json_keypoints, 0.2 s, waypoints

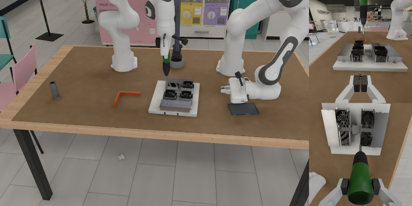R 432 -25 296, -1 2 -100, 100 0 -1, 37. L 450 279 104, -1 -100 -1, -100 1 0, 2. Camera 1746 107 939, -80 -12 -59, -13 99 -3
{"right": {"points": [432.9, -27.8, 415.5, 403.9, -25.0, 295.7, 460.7, -25.2, 295.4]}, "left": {"points": [450.3, 398.6, 105.4, 438.5, 278.7, 104.0, 460.7, 278.6, 104.1]}}

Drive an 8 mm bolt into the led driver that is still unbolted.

{"right": {"points": [431.4, -28.4, 411.9, 421.6, -26.2, 291.9, 441.6, -26.3, 292.0]}, "left": {"points": [450.3, 398.5, 105.4, 437.6, 278.5, 104.0, 461.6, 278.4, 104.1]}}
